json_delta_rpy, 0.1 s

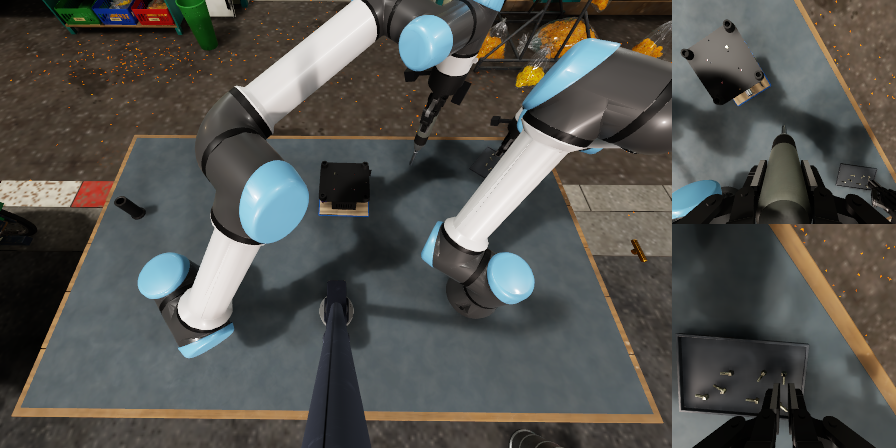R 601 -635 42, -1 0 -100, 81 -59 -1, 8. L 449 -241 330, 1 1 -100, 85 -53 0, 36. Camera -99 0 842, 43 0 -90, 1 -100 0

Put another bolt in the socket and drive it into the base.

{"right": {"position": {"x": 0.6, "y": -0.8, "z": -1.5}, "rotation": {"roll": 0.0, "pitch": 0.0, "yaw": 0.7}, "grip": 0.11}, "left": {"grip": 0.31}}
